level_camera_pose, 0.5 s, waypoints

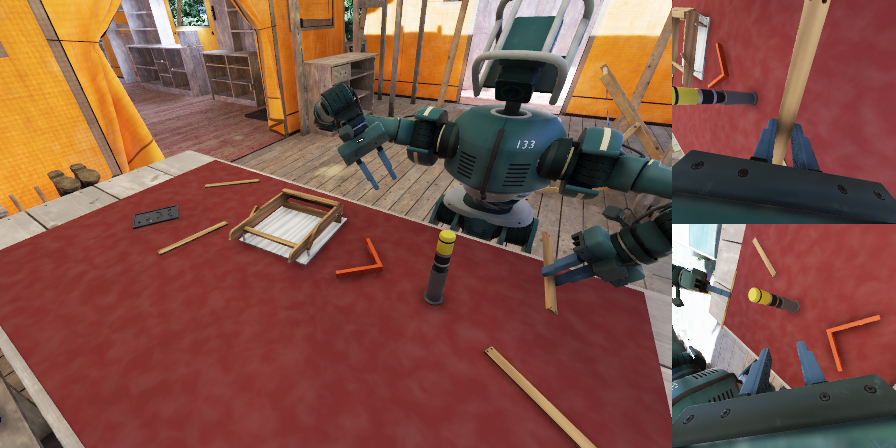R 106 326 645, 51 79 -34, -86 50 -13, 36. L 440 453 449, -48 81 33, 77 57 -29, 21. Base. Camera 598, -1 57 82, 100 2 0
R526581411551579466414550487036 L610613362452581533577557471021 B500500500

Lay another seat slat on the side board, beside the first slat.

R537577403573549452459587527036 L587592369425542551558579519015
